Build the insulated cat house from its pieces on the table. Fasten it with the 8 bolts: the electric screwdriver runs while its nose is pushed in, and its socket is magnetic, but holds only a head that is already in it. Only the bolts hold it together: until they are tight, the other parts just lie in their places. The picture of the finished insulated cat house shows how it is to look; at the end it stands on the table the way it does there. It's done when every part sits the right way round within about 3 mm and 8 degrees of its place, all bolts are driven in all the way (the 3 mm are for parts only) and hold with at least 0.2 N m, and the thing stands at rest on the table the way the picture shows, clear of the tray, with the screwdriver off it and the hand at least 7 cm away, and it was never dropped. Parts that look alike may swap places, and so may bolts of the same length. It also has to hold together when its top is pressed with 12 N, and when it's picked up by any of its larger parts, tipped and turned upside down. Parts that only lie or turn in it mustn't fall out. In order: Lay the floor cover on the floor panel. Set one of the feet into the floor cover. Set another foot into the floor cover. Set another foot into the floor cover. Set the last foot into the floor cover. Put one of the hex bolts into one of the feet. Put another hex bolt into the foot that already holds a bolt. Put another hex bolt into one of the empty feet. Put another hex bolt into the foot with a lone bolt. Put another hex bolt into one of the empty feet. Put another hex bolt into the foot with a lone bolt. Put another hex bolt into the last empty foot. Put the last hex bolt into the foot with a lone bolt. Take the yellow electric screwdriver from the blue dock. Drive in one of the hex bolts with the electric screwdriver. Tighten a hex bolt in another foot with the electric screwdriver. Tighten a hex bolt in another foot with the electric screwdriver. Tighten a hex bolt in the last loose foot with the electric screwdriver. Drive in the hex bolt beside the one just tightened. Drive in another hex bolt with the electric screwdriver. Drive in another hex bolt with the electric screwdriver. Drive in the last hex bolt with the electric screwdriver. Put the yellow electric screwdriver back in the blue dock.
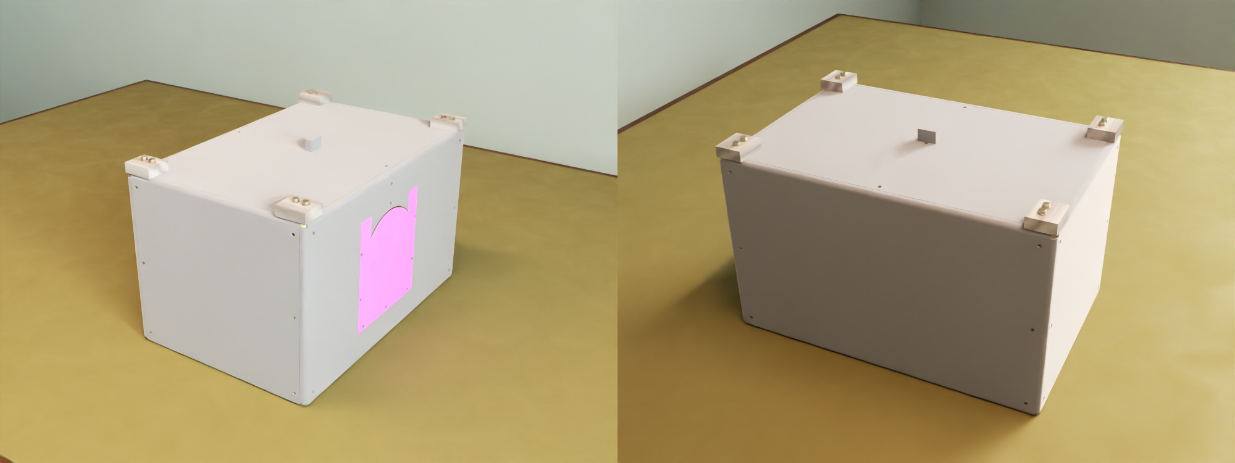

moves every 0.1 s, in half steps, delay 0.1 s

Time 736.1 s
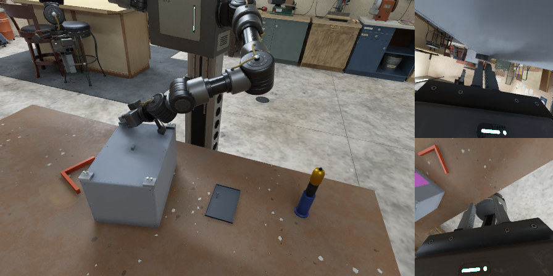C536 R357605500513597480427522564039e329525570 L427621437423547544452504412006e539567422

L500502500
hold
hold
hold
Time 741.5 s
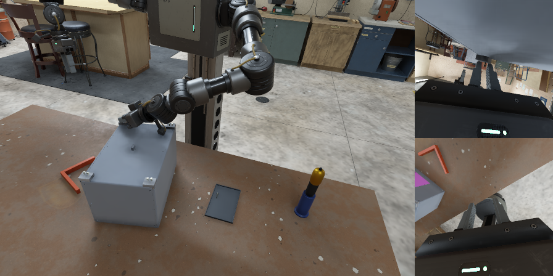C536 R357605500513597480427522564039e329525570 L427621437423547544452504412012e539567422

hold
hold
hold
hold
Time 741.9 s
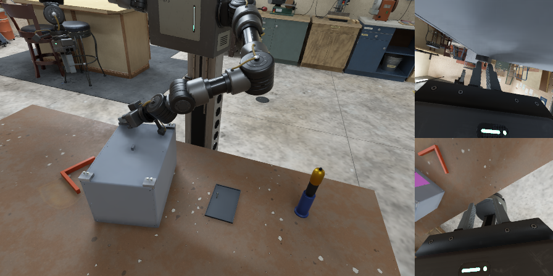C536 R357605500513597480427522564039e329525570 L427621437423547544452504412012e539567422

hold
hold
hold
hold
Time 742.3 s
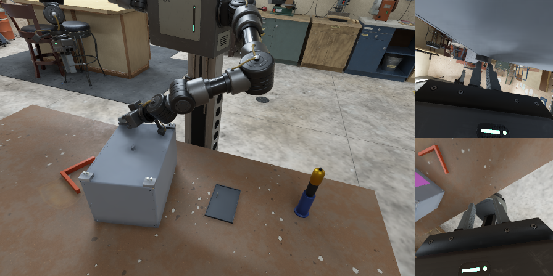C536 R357605500513597480427522564039e329525570 L427621437423547544452504412012e539567422

hold
hold
hold
hold
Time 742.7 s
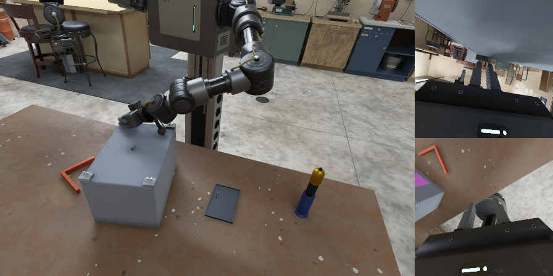C536 R357605500513597480427522564039e329525570 L427621437423547544452504412012e539567422

hold
hold
hold
hold
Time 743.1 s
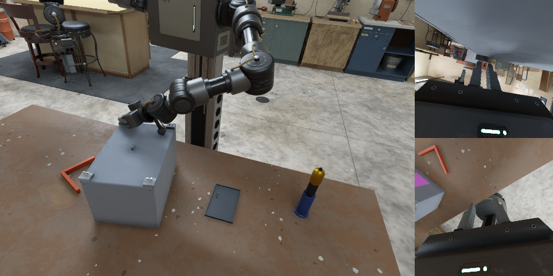C536 R357605500513597480427522564039e329525570 L427621437423547544452504412012e539567422

hold
hold
hold
hold
